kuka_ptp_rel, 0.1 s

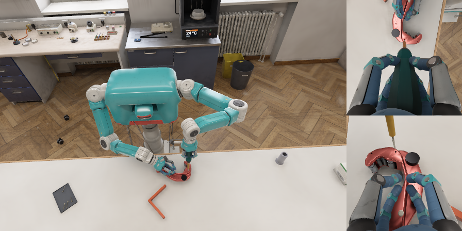R joints 33 -1 -46 91 -142 56 -62, 402 165 819, 22 79 -57, 58 -57 -58, 16, tips 0 -15 123, 14 0 123, 0 15 123, -15 0 123. L joints 76 69 -55 118 -81 98 -69, 402 256 1006, 2 -1 -100, -72 -69 0, 25, tips 0 20 122, 19 0 123, 0 -19 123, -20 0 123. Torso joints 413. Base. Camera 956 196 1930, -67 -1 -74, 2 100 -4

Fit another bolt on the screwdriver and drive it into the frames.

R: GRIP(16.5)
L: PTP_REL {A1 -0.31, A2 -0.04, A3 -0.14, A4 0.00, A5 -0.36, A6 -0.24, A7 -0.11}
L: GRIP(10.2)
